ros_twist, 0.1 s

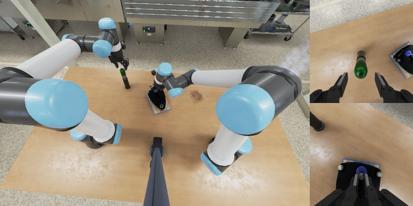R 444 35 103, 24 17 -96, 55 -84 -1, 13. L 506 290 240, 1 0 -100, -26 -97 0, 60. Camera -95 5 846, 48 4 -88, 8 -100 0

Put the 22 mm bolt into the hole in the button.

right_twist: {linear: {x: 0.004, y: 0.006, z: -0.010}, angular: {x: 0.00, y: -0.04, z: 0.00}}
right_gripper: {position: 0.007}
left_twist: {linear: {x: 0.000, y: 0.001, z: 0.000}, angular: {x: 0.00, y: 0.00, z: 0.00}}
left_gripper: {position: 0.060}
